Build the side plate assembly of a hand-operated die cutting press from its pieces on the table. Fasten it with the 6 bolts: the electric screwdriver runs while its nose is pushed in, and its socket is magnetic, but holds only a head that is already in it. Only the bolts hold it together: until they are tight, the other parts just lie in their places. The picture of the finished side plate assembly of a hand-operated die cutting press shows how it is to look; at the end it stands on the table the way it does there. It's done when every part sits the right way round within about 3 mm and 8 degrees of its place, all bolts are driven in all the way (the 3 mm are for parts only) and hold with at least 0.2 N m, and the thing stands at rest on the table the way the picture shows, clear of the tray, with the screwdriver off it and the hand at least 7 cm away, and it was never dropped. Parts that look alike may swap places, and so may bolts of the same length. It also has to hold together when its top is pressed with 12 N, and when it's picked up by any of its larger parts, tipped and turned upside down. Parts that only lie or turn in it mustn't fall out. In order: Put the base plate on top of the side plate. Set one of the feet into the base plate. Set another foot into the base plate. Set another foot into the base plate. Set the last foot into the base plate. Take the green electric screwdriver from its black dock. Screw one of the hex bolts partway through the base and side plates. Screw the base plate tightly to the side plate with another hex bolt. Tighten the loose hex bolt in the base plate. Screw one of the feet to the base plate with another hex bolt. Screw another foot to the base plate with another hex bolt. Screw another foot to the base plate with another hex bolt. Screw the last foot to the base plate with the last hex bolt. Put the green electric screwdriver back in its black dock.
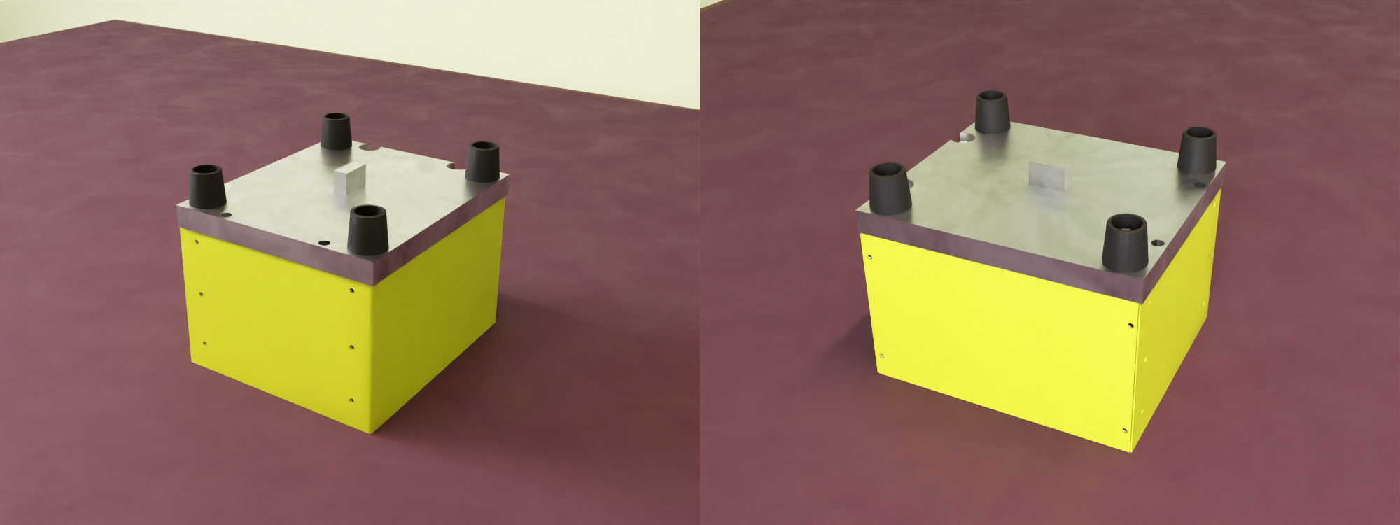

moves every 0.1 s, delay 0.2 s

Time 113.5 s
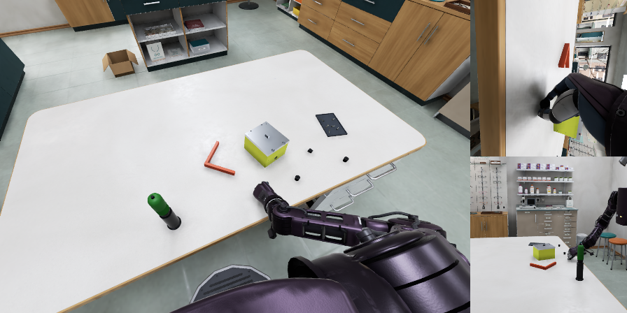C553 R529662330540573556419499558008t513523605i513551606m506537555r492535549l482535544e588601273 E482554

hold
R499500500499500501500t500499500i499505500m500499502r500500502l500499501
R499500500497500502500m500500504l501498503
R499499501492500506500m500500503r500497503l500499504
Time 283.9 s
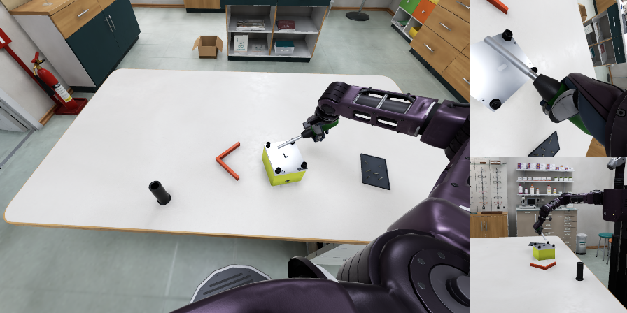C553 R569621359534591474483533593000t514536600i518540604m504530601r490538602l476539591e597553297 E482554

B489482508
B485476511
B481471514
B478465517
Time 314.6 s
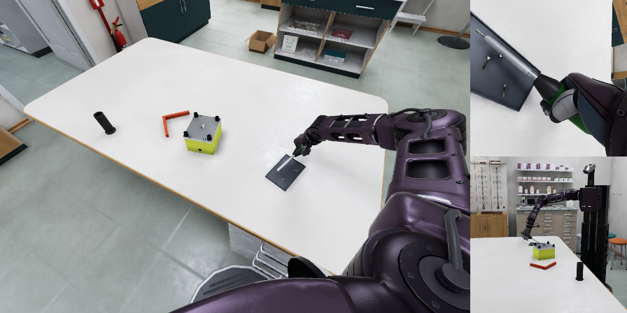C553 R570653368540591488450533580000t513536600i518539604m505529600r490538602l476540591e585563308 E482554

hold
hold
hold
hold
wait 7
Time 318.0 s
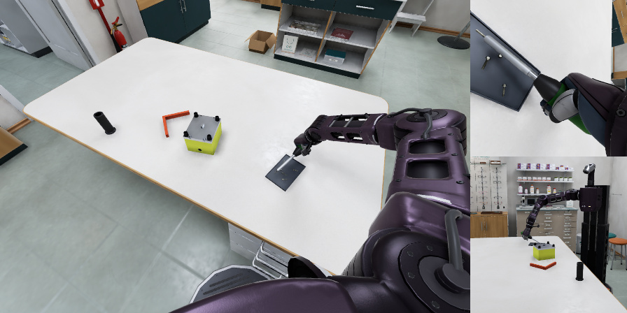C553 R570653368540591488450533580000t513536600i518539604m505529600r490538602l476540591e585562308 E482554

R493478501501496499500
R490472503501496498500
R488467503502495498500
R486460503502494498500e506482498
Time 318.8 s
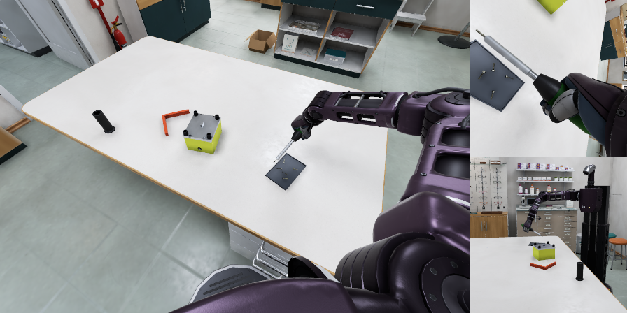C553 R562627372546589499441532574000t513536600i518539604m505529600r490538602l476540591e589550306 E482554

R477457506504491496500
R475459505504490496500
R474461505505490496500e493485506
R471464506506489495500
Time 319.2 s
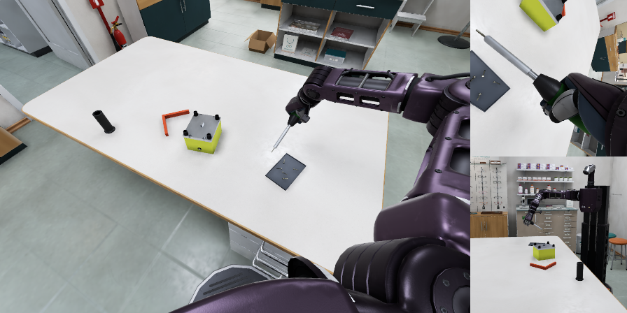C553 R554610375550586510433531568000t513536600i518539604m505529600r490538602l476540591e588545307 E482554

R468467507507488495500
R464472507507487495500
R462474507508487495500
R459480506509486495500
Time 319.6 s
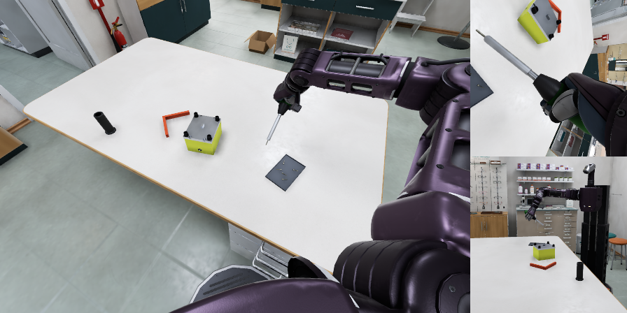C553 R542599379553581526425530559000t513536600i518539604m505529600r490538602l476540591e584542311 E482554

R457484506511487495500e479492513
R455488506511487495500
R454490506512487496500
R454495505512488496500
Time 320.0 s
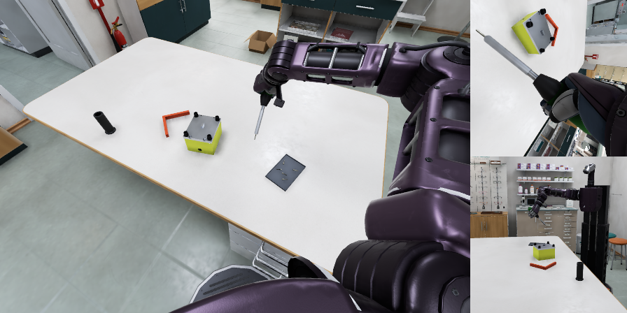C553 R525591383552571547417529548000t513536600i518539604m505529600r490538602l476540591e575538316 E482554

R453498504513489496500
R453500503513490497500e470504513
R454501502514491498500l499498499
R454503502514493498500
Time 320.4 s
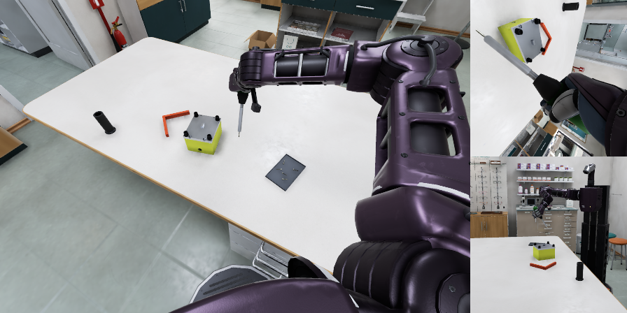C553 R506590386547559566412526540000t513536600i518539604m505529600r490538602l476540591e563539322 E482554

R454504502515494498500
R454506501515495498500
R454507500515496499500e460516507
R455508500515498500500
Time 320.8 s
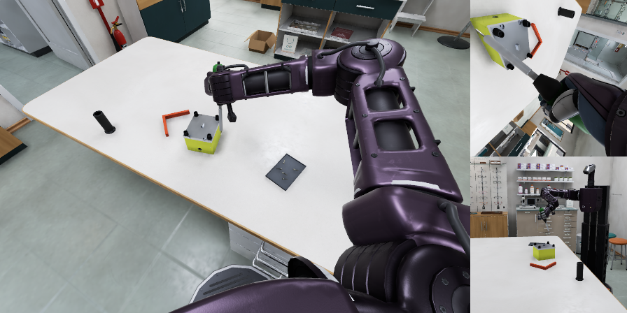C553 R487591388543542580410522537000t513536600i518539604m505529600r490538602l477540590e549544326 E482554

R457507500515500500500
R460505499514501501500
R464505498513501501500
R470504498510502501500e464514495
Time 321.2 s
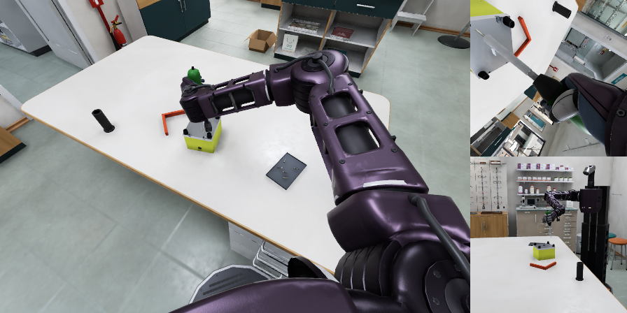C553 R470592388542525587409514539000t513536600i518539604m505529600r490538602l477540590e532550327 E482554

R476503499508502501500
R484502499506502501500
R490502498
R496499499502501500500
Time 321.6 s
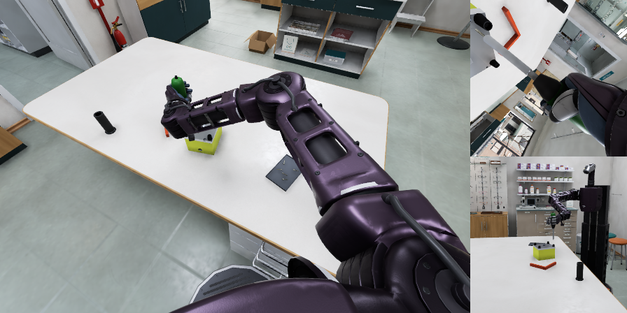C553 R460596388544515589410508543000t513536600i518539604m505529600r490538602l477540590e521558325 E482554

hold
R500499499500500500500
hold
Rl498498500
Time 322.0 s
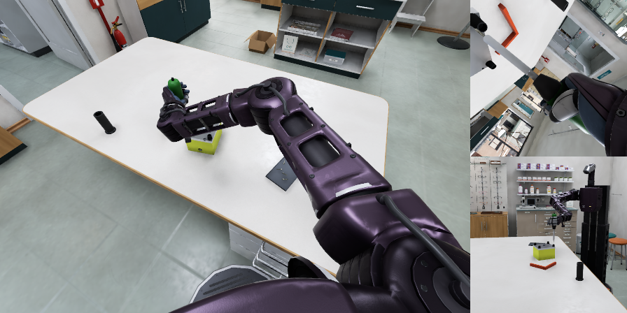C553 R459596389544513589410507544000t513536600i518539604m505529600r490538602l477540590e519559325 E482554

hold
hold
Rl499497499
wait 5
R501501499
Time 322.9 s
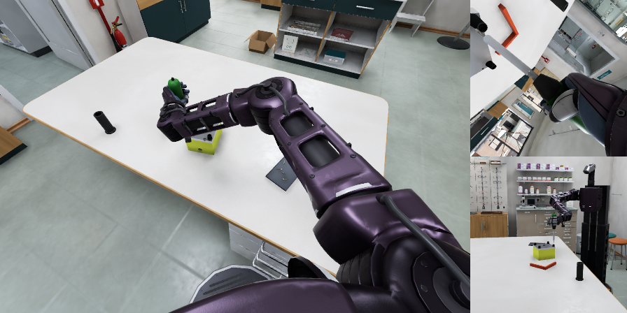C553 R459596389544513589410507544000t513536600i518539604m505529600r490538602l476540591e519559325 E482554

R502503499
R502506500
R501508500
R500509499
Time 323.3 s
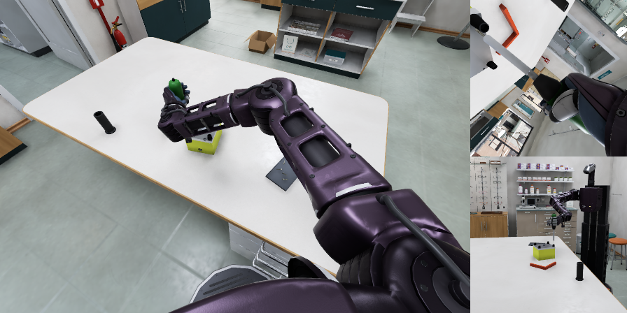C553 R459597389544513589410507544000t513536600i518539604m505529600r490538602l476540591e519560325 E482554

R500509499
R500509499
R500507498
R499504498
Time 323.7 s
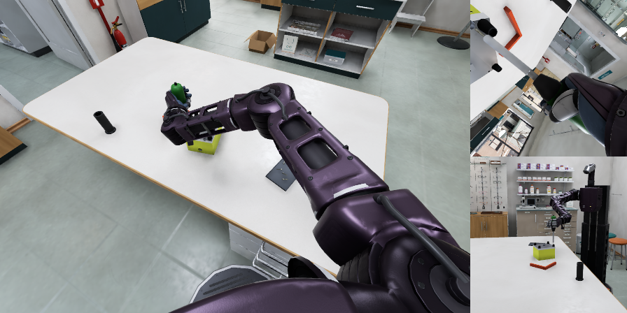C553 R460602389544513589410507544000t513536600i518539604m505529600r490538602l476540591e519563324 E482554

R499502498
hold
hold
hold
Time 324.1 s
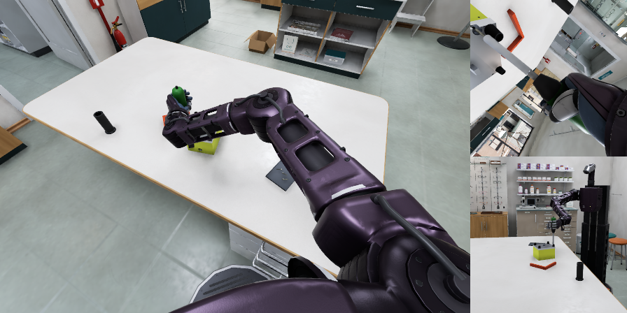C553 R460604389544513589410507544000t513536600i518539604m505529600r490538602l476540591e518564324 E482554

Rl499497499
hold
hold
hold
hold
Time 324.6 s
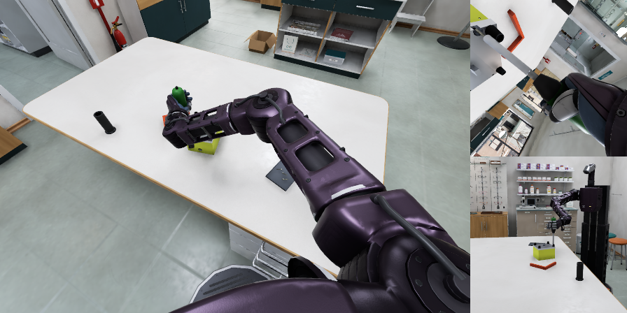C553 R460604389544513589410507544000t513536600i518539604m505529600r490538602l476540590e518564324 E482554

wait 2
R500499499
R500500499
hold
R500501499l499498500
hold
R499501498
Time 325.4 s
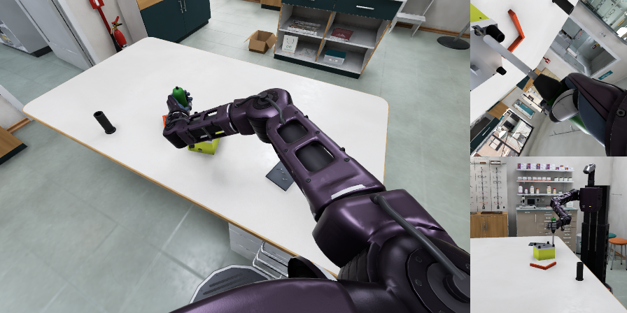C553 R460604389544513589410507544000t513536600i518539604m505529600r490538602l476540590e518564324 E482554

R499500498
R499501498l500497499
hold
R500500498
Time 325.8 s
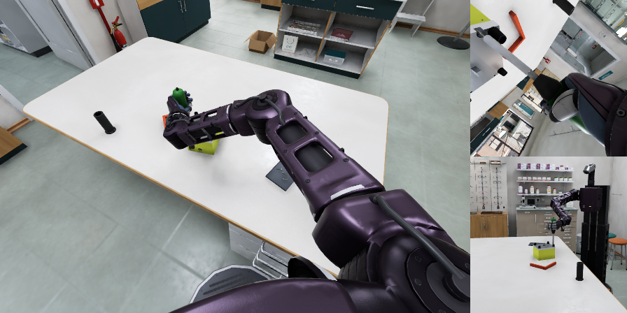C553 R460605389544514589410507544000t513536600i518539604m505529600r490538602l476541591e518565324 E482554

hold
R500499499
hold
hold
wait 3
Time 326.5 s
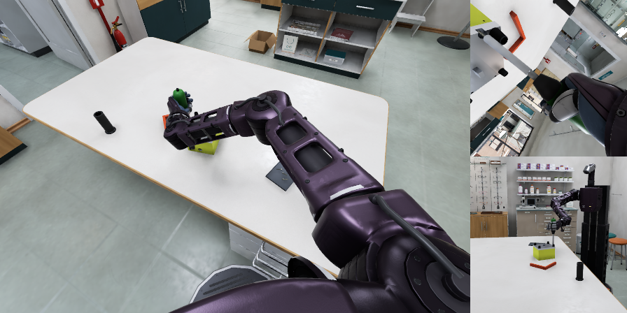C553 R460606389544514589410507544000t513536600i518539604m505529600r490538602l476540591e518565324 E482554

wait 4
R499499498
R500500498
R500501498
R500501499
R499501499
R499501499
hold
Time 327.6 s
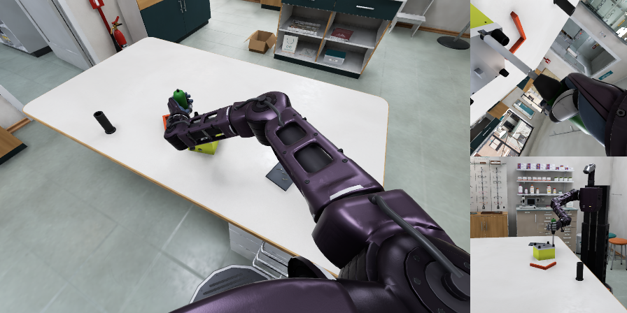C553 R460606389544514589410507544000t513536600i518539604m505529600r490538602l476540591e518566323 E482554

R500500499
R500500499
R500500499
R500499499
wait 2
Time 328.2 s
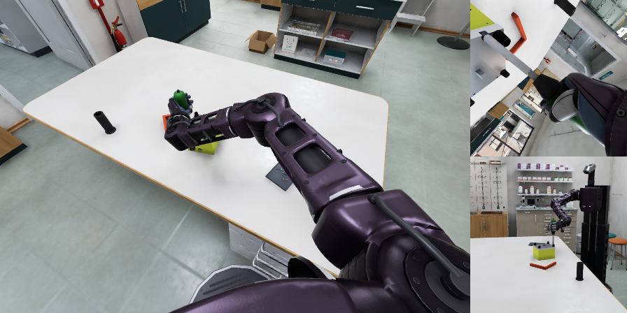C553 R460607390544514589410507544000t513536600i518539604m505529600r490538602l476540591e518566323 E482554

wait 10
R501499498500500502500
R503500499500500503500
R503500501498500503500
R499501504496500501500
R494500505496500496500
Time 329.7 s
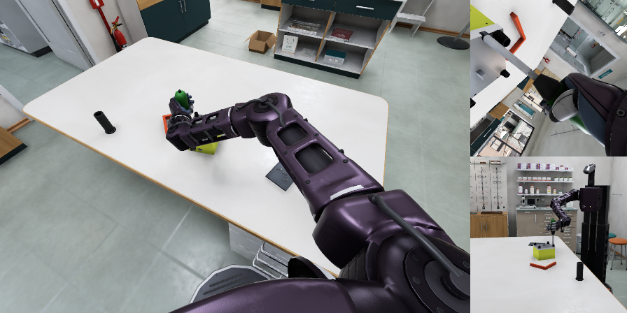C553 R461607390544516588410505544000t513536600i518539604m505529600r490538602l476540591e519566324 E482554

R490500503497500492500
R488499499500500491500
R488499496502500491500
R489499493505500492500
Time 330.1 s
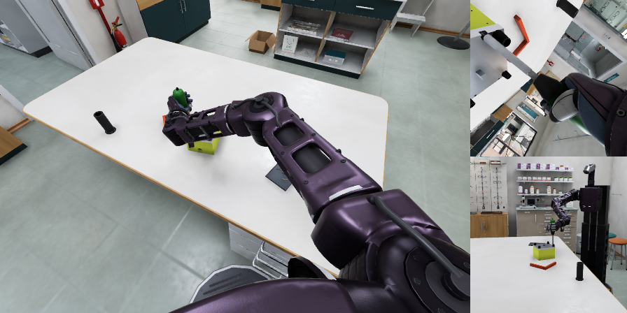C553 R458607391545516588411514543000t513536600i518539604m505529600r490538602l476540591e515565323 E482554

R491498490507499493500
R494498488509499496500
R497497487510499499500l500497499
R501497487510500501500
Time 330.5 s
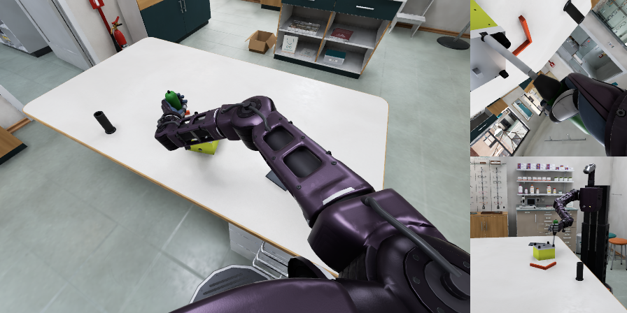C553 R454607388545504589412519544000t513536600i518539604m505529600r490538602l476540591e510567321 E482554

R504498488509500503500
R507498490507499506500
R510498492505499508500e514509502
R511499495503499509500
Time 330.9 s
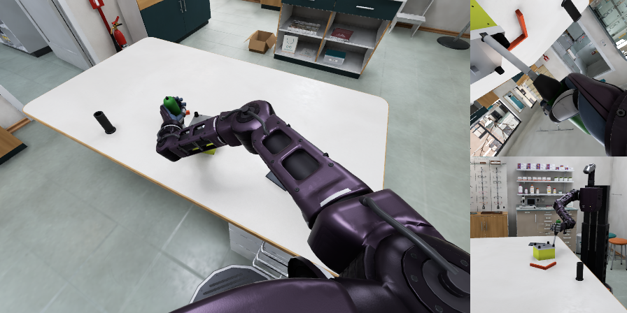C553 R456606384545495589411510545000t513536600i518539604m505529600r490538602l476540591e512569321 E482554

R512499499501500510500e517509502
R511500502498500509500
R510501505496500508500e516506503
R507501508494499506500
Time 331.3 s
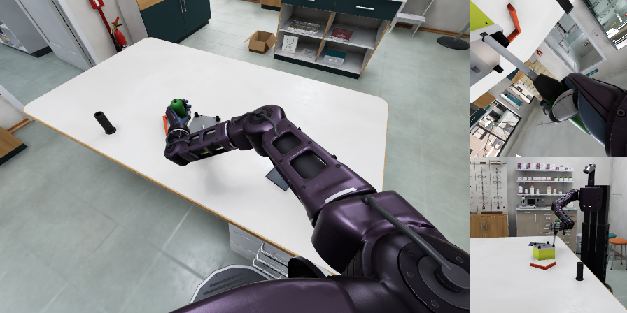C553 R460606383544500590410498544000t513536600i518539604m505529600r490538602l476540591e519572322 E482554

R505502509492499504500
R502502510491500502500
R499501511490500499500
R495501510491500496500
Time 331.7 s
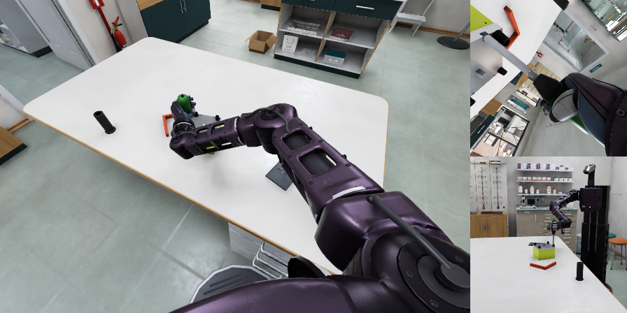C553 R463607387544512589410497544000t513536600i518539604m505529600r490538602l476540591e522571323 E482554

R491500508493499495500
R490499504497499494500
R491498500500500494500
R495498496503500497500
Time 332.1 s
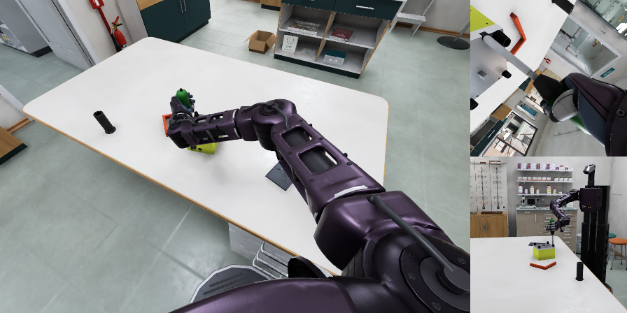C553 R460607391544518588410507543000t513536600i518539604m505529600r490538602l476540591e520569323 E482554

R500498494504500500500
R501499495503500502500
R501499497
hold
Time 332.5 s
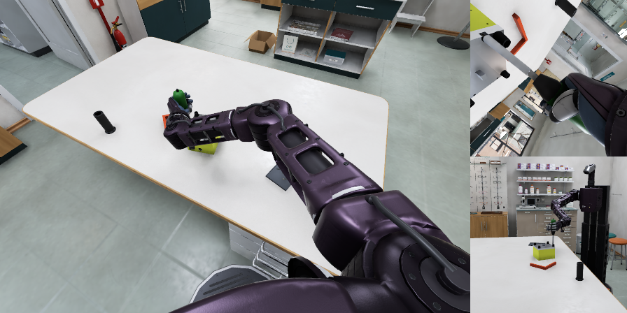C553 R460607390544514589410508544000t513536600i518539604m505529600r490538602l476540591e519569323 E482554

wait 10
R499500499
R499502500
R499503499
R499503499
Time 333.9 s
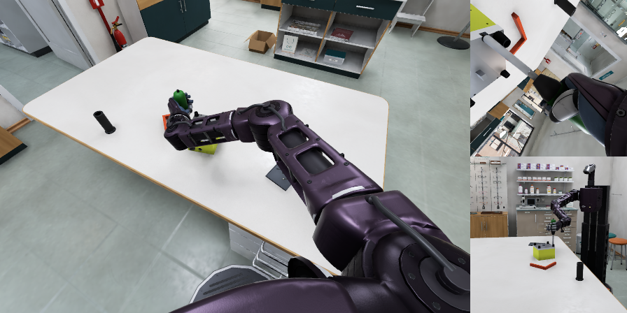C553 R460607390544514589410507544000t513536600i518539604m505529600r490538602l476540591e519570323 E482554

hold
R499502499
hold
R499503499
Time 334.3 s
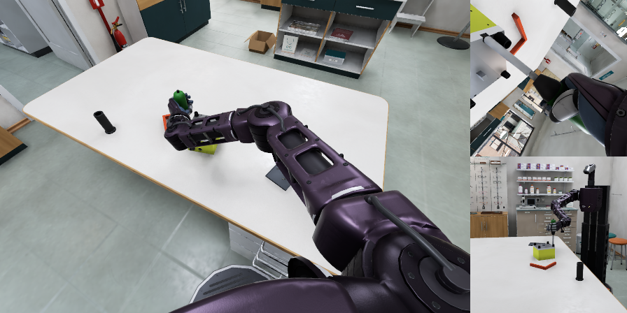C553 R460607390544514589410507544000t513536600i518539604m505529600r490538602l476540591e519570323 E482554

hold
hold
hold
hold
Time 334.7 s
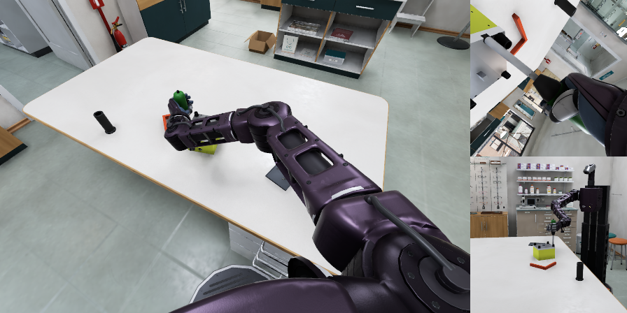C553 R460608390544514589410507544000t513536600i518539604m505529600r490538602l476540591e519570323 E482554

hold
hold
hold
hold
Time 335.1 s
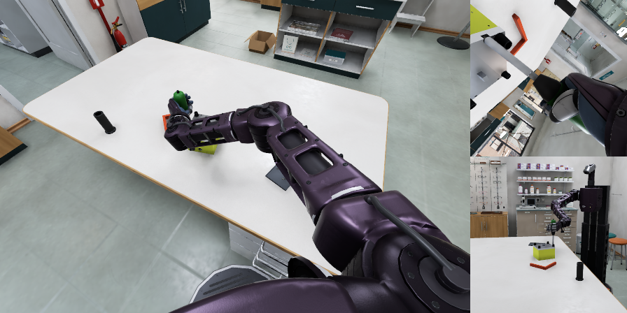C553 R460608390544514589410507544000t513536600i518539604m505529600r490538602l476540591e519570323 E482554

R500502498
hold
hold
hold
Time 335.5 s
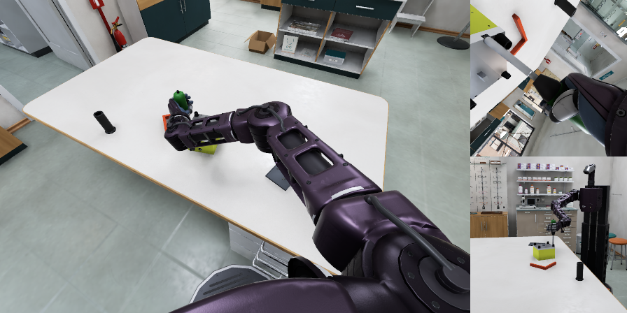C553 R460608390544514589410507544000t513536600i518539604m505529600r490538602l476540591e519570323 E482554

R499502499
hold
hold
hold
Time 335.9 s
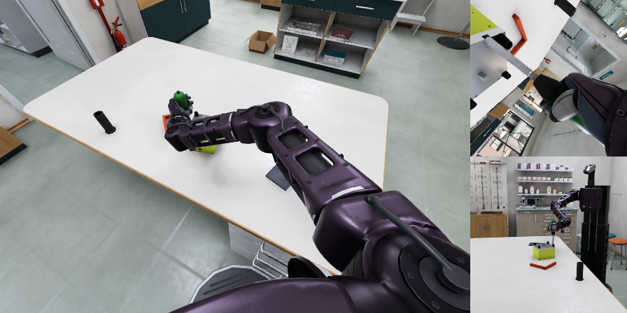C553 R460608390544514589410507544000t513536600i518539604m505529600r490538602l476540591e519571323 E482554

hold
R499502499
hold
hold
